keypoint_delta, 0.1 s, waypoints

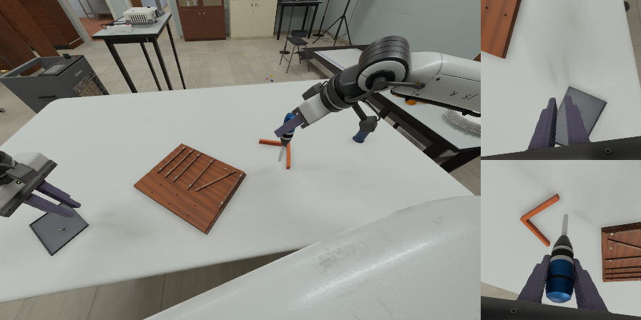R 135 316 386, -34 84 42, -78 0 -63, 37. L -468 425 179, -1 100 1, -1 1 -100, 15. Base. Head -20 50. Camera 498, 0 77 64, 100 0 0

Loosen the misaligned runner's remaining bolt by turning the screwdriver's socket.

R498499500490500493506499505 L527502520537497497536497506 B500500500 E501501
